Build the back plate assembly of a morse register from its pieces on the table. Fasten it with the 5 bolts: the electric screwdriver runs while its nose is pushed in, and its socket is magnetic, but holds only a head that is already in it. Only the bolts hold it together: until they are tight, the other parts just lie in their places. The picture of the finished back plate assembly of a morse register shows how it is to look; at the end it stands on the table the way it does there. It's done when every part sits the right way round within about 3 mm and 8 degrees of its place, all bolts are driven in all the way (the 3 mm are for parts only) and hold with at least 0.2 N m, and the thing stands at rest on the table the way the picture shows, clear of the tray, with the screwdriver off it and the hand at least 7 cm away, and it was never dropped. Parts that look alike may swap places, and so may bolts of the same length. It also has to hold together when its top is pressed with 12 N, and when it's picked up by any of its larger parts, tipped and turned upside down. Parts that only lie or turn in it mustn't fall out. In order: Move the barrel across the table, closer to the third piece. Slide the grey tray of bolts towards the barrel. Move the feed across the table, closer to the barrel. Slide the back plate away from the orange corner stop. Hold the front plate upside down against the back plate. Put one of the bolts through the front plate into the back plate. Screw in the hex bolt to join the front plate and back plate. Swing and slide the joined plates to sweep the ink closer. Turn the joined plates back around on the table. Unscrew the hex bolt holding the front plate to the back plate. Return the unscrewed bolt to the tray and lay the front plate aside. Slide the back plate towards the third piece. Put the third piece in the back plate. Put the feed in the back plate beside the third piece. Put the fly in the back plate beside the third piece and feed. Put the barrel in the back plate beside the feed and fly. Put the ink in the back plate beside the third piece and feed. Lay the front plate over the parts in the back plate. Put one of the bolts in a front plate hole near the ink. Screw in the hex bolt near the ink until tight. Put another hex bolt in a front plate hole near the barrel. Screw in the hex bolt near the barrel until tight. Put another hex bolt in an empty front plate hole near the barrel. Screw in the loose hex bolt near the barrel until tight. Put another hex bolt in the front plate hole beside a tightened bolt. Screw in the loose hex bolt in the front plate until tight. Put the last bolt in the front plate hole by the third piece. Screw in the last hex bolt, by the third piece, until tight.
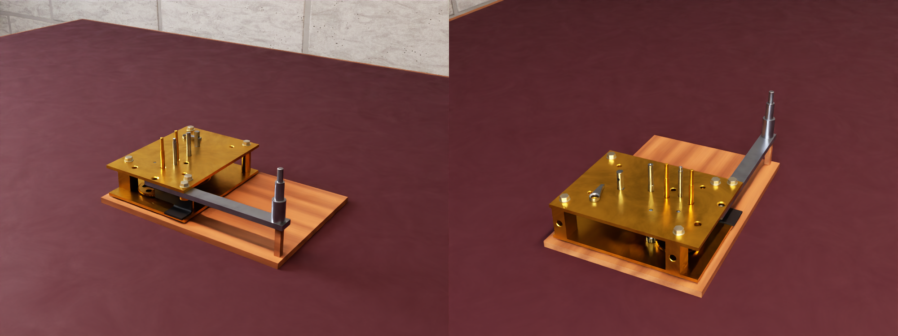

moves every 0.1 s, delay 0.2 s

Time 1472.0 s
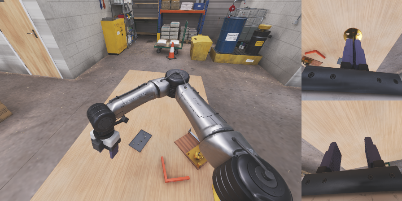C540 R456615309496599490591499459049e525566359 L418614224504599510409499540002e417537144 E434540

hold
R500500500 L500500500499500500500
hold
hold
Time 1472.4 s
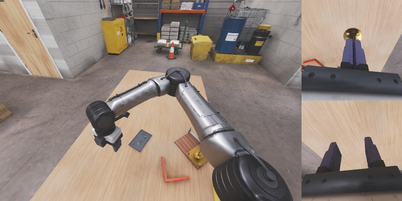C540 R458614313500600499591500459049e525564359 L417614222500600500408500540002e418533147 E434540

hold
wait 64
B500500499
B500500494
B500500487
